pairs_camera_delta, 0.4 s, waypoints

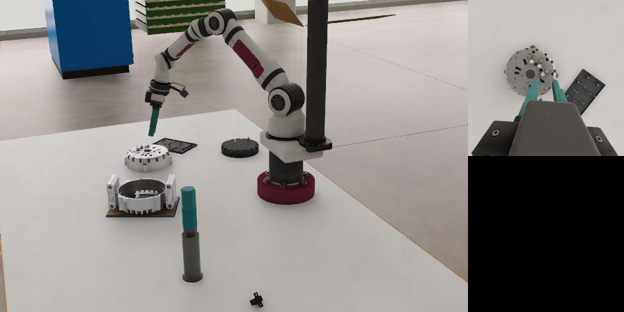R -274 -84 2154, -21 91 36, 4 -36 93, 26. Camera 1561, -2 -93 -36

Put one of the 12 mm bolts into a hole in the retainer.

position x=+15 y=-13 z=+46 rotation rx=+0.7 ry=-22.8 rz=-15.7
